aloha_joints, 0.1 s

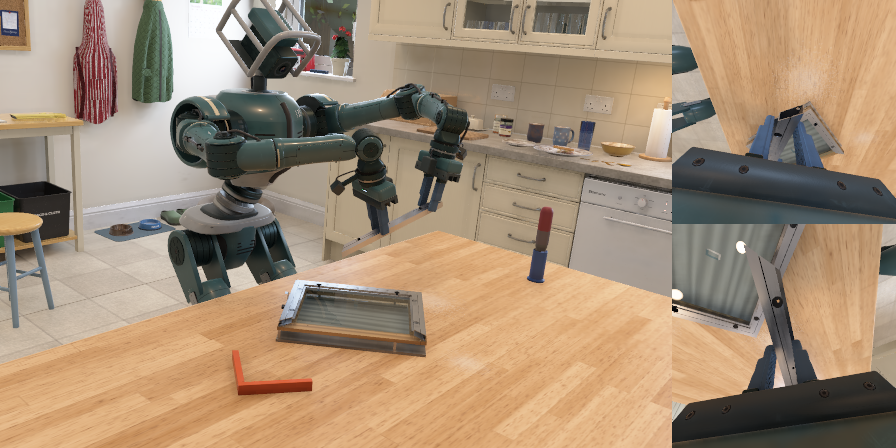R joints 89 27 -82 84 -82 80 160, 521 -49 195, 2 33 -94, -97 24 6, 23. L joints 110 15 -112 60 125 -86 116, 557 87 239, -11 -13 -99, 97 -24 -7, 28. Torso joints 340. Base. Camera 1401 -1216 614, -63 72 -28, 74 67 7
[1.928, 0.269, -1.957, 1.045, 2.186, -1.508, 2.017, 0.25, 1.560, 0.479, -1.437, 1.460, -1.423, 1.404, 2.799, 0.21, 0.340, 0.000, 0.000, 0.000]

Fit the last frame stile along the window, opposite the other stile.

[1.930, 0.273, -1.958, 1.054, 2.181, -1.497, 2.028, 0.40, 1.561, 0.479, -1.437, 1.462, -1.424, 1.403, 2.802, 0.00, 0.340, 0.000, 0.000, 0.000]
